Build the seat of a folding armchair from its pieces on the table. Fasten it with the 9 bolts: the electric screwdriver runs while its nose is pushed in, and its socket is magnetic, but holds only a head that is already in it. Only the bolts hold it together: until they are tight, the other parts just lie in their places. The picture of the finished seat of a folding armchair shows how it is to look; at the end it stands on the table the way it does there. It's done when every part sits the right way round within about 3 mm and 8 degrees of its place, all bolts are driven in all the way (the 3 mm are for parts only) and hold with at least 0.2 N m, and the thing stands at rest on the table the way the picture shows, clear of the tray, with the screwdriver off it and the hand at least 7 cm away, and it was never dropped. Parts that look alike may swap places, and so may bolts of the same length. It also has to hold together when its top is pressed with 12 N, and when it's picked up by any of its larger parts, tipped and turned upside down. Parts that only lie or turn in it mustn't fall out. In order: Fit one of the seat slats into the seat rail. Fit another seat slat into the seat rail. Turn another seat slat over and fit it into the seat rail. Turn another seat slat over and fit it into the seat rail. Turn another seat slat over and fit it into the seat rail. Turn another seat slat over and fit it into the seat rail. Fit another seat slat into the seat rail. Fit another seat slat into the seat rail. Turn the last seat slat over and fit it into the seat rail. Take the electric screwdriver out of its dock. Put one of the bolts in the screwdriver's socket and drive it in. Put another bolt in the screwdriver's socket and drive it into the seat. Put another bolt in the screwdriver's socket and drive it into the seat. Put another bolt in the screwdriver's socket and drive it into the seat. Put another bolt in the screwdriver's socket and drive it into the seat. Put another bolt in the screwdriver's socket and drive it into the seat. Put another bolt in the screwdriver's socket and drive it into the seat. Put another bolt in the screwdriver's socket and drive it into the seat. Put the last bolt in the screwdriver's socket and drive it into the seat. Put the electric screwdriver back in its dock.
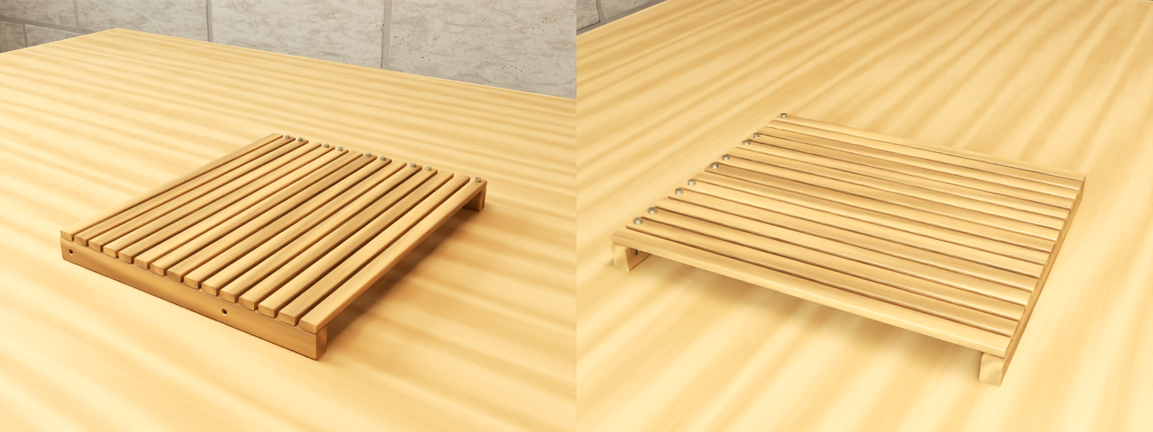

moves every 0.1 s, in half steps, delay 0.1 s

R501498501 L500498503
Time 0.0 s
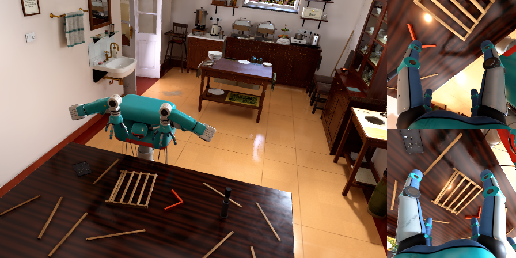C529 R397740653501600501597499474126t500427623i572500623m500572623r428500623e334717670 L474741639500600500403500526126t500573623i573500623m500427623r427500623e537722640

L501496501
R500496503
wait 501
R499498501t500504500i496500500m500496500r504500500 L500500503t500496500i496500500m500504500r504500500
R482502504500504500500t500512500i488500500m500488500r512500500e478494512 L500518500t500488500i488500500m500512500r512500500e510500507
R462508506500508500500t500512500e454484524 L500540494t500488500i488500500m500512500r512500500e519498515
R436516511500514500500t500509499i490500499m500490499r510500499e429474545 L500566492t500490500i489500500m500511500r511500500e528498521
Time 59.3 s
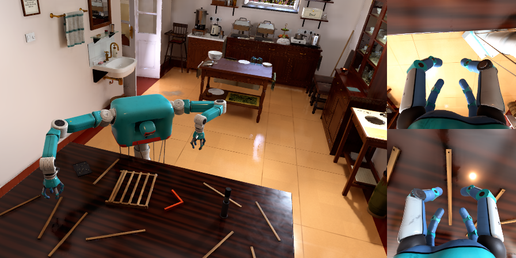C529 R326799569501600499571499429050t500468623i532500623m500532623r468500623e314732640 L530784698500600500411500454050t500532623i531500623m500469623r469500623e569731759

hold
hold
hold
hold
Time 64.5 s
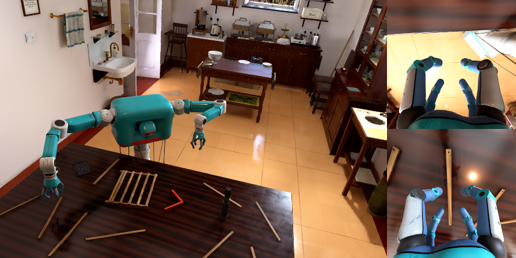C529 R326799569501600499571499429050t500468623i532500623m500532623r468500623e314732640 L530784698500600500411500454050t500532623i531500623m500469623r469500623e569731759

hold
hold
R499500501
R498514504
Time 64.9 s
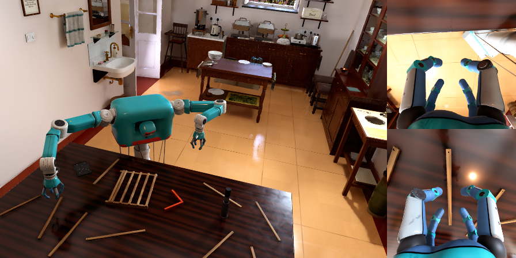C529 R326799569501600499571499429050t500468623i532500623m500532623r468500623e314732640 L530784698500600500411500454050t500532623i531500623m500469623r469500623e569731759

R496534507
R494556508
R494568508500498500500
R494564508
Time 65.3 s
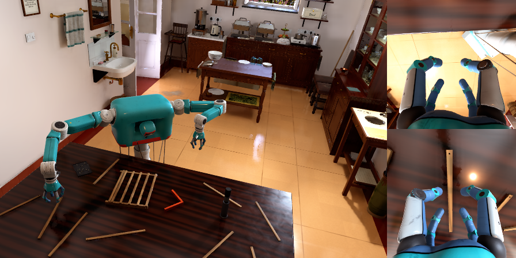C529 R325809570501600500571499429050t500468623i532500623m500532623r468500623e314735640 L530784698500600500411500454050t500532623i531500623m500469623r469500623e569731759

R496552507
R497538506
R500528503
R499522501
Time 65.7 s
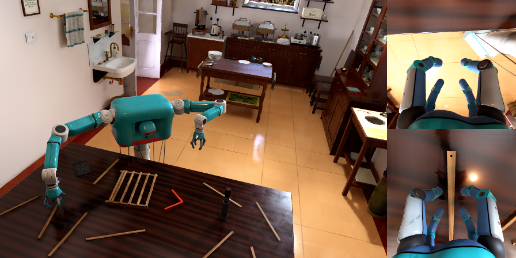C529 R324820571501600499571499430050t500468623i532500623m500532623r468500623e315740639 L530784698500600500411500454050t500532623i531500623m500469623r469500623e569731759

R497518500
hold
hold
hold
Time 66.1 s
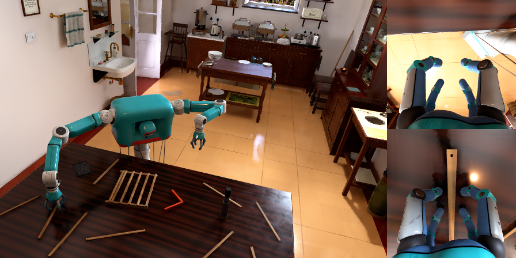C529 R324823571501600499571499430050t500468623i532500623m500532623r468500623e315743639 L530784698500600500411500454050t500532623i531500623m500469623r469500623e569731759

hold
R500498500
hold
hold
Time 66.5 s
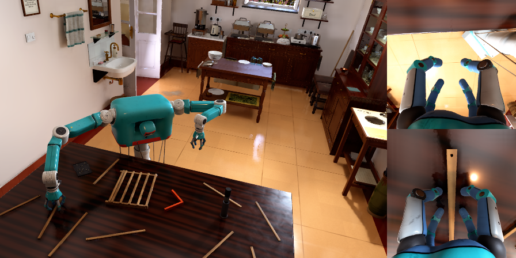C529 R324823571501600499571499430050t500468623i532500623m500532623r468500623e315743639 L530784698500600500411500454050t500532623i531500623m500469623r469500623e569731759

hold
R500498503
R500500503
Rt500503500i498500500m500497500r502500500
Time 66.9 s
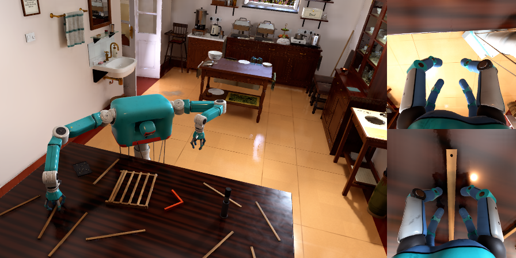C529 R324823571500600499571499430050t500468623i532500623m500532623r468500623e315743639 L530784698500600500411500454050t500532623i531500623m500469623r469500623e569731759

Rt500511500i489500500m500489500r511500500
Rt500513500i488500500m500488500r512500500
Rt500513500i488500500m500488500r512500500
Rt500504499i496500499m500496499r504500499
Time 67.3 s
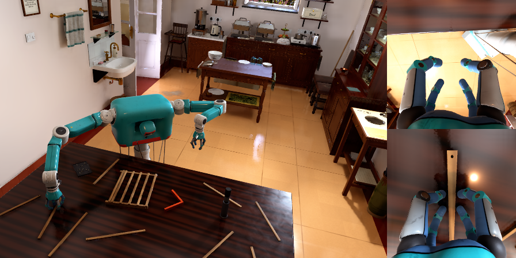C529 R324823571500600500571499430031t500478624i522500623m500522623r478500623e315743639 L530784698500600500411500454050t500532623i531500623m500469623r469500623e569731759

Rt500510496i486500494m500485494r515500494
Rt500517491i477500487m500477487r523500487
R500498500t500518490i476500486m500476486r524500486
Rt500515492m500477486r523500486
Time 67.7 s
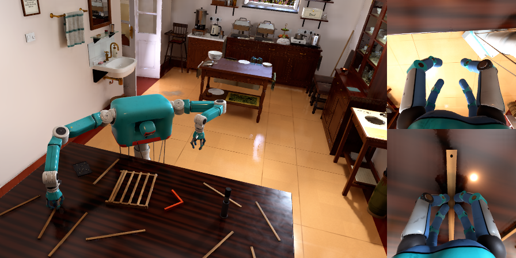C529 R324824571500600499571499430015t500487621i515500621m500515621r485500622e315743639 L530784698500600500411500454050t500532623i531500623m500469623r469500623e569731759

hold
hold
hold
hold
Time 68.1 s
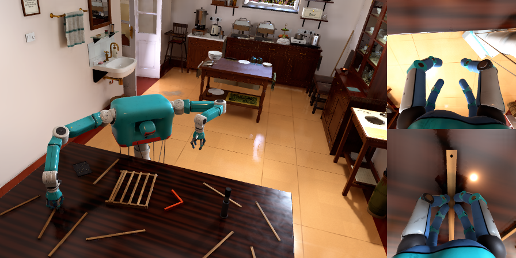C529 R324823571501600499571499430015t500487621i515500621m500515622r485500622e315743639 L530784698500600500411500454050t500532623i531500623m500469623r469500623e569731759

Re491530511
hold
hold
hold
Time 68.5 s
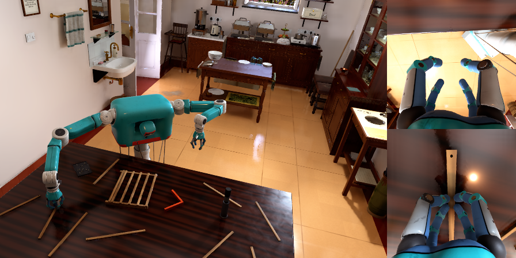C529 R325823571501600499571499430015t500487621i515500621m500515622r485500622e314747640 L530784698500600500411500454050t500532623i531500623m500469623r469500623e569731759

hold
hold
hold
hold
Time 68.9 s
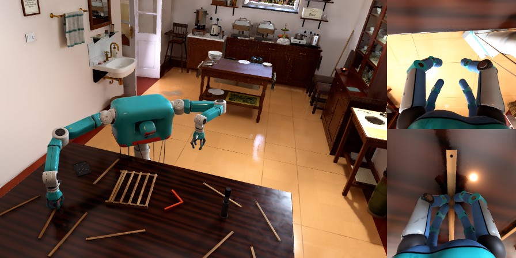C529 R325823571501600499571499430015t500487621i515500621m500515622r485500622e314747640 L530784698500600500411500454050t500532623i531500623m500469623r469500623e569731759

hold
hold
hold
hold
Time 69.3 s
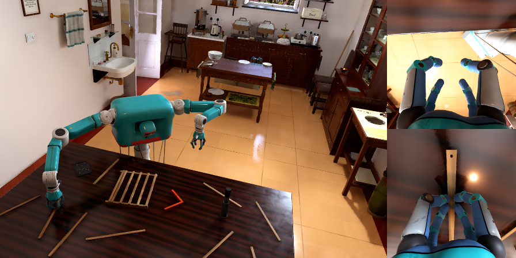C529 R325823571501600499571499430015t500487621i515500621m500515622r485500622e314747640 L530784698500600500411500454050t500532623i531500623m500469623r469500623e569731759

hold
hold
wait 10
R499496501
R497484503
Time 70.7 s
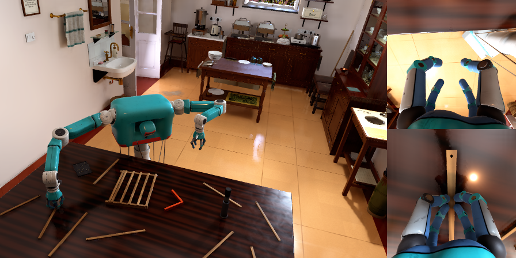C529 R325823571501600499571499430015t500487621i515500621m500515622r485500622e314747640 L530784698500600500411500454050t500532623i531500623m500469623r469500623e569731759

R499466501
R501454501499498499500
R506454503500494500500
R517460506500484500500
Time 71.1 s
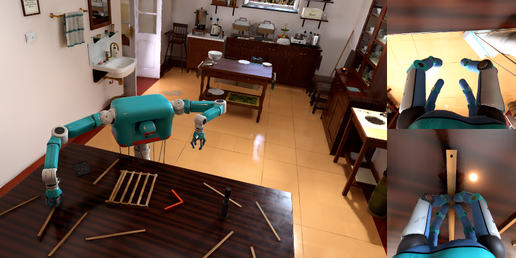C529 R324819571501600499571499430015t500487621i515500622m500515622r485500622e313744641 L530784698500600500411500454050t500532623i531500623m500469623r469500623e569731759

R529464511500472500500
R553472518500452500500
R574478523500432500500
R588482524501420499500
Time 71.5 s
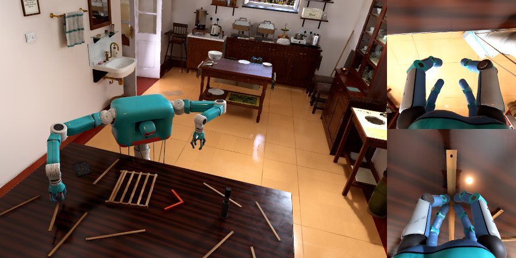C529 R331811574501600499585499448015t500487621i515500622m500515622r485500622e312740642 L530784698500600500411500454050t500532623i531500623m500469623r469500623e569731759

R593480525501416499500
R593480528500416500500
R591480529500418500500e516496485
R590480528501418499500
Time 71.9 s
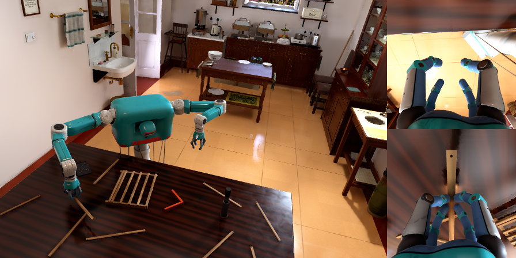C529 R351808579501600500600499507015t500487621i515500622m500515622r485500622e313740640 L530784698500600500411500454050t500532623i531500623m500469623r469500623e569731759

R590480528501418499500
R590480528500418500500
R593480528499416499500
R594480530500416500500
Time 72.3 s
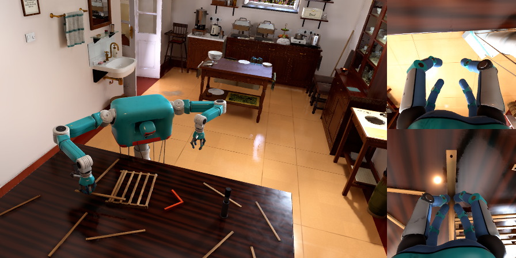C529 R368805585501600501582499558015t500487621i515500622m500515622r485500622e319741636 L530784698500600500411500454050t500532623i531500623m500469623r469500623e569731759

R593482528500418500500
R593482528501418499500
R591480529501418499500e556506469
R591478529500418500500
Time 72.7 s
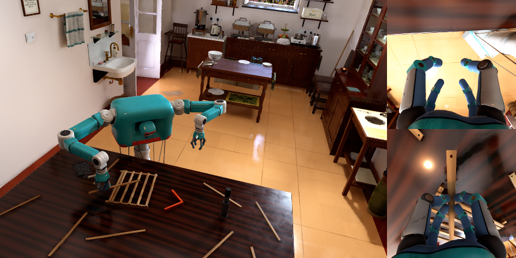C529 R391801592501600501524499597015t500487621i515500622m500515622r485500622e329744629 L530784698500600500411500454050t500532623i531500623m500469623r469500623e569731759

R593478528500418500500
R591482527500420500500
R586484526500424500500
R567486522499440499500
